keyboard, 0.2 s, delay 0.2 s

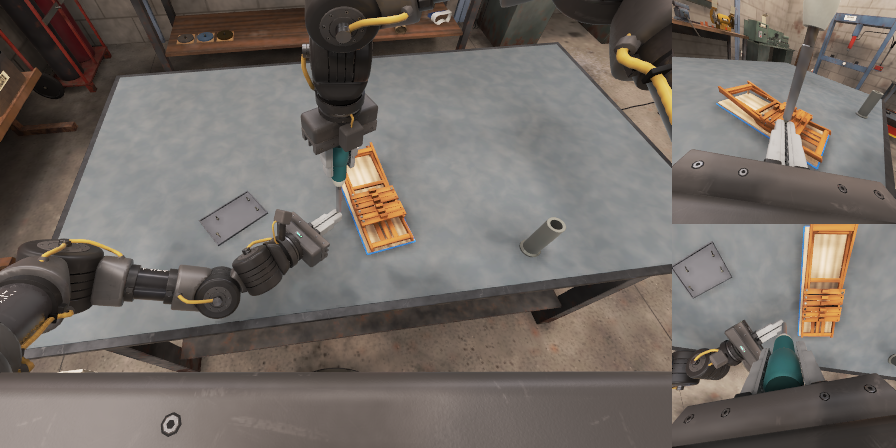R 6 424 391, 0 100 1, 87 -1 50, 35. L -3 585 384, 70 18 70, 71 0 -71, 2. Base. Head 0 58. Camera 683, 0 85 53, 100 0 0

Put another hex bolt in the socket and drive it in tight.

R> a1 s1 x35 L> r4 i3 l3 x2
